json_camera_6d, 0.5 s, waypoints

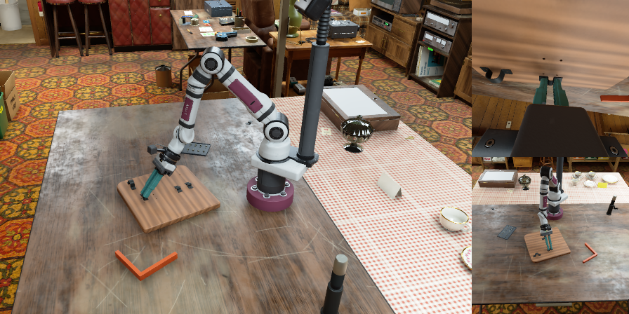R -312 123 1462, -56 82 11, 53 46 -71, 10. Camera 932, 3 -85 -52
{"arm": {"position": [-0.312, 0.123, 1.462], "rotation": [0.635, 0.340, 0.693, 0.533, 0.457, -0.712], "gripper": 0.010}}

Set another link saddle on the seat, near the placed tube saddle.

{"arm": {"position": [-0.319, 0.136, 1.465], "rotation": [0.634, 0.343, 0.693, 0.532, 0.458, -0.713], "gripper": 0.006}}
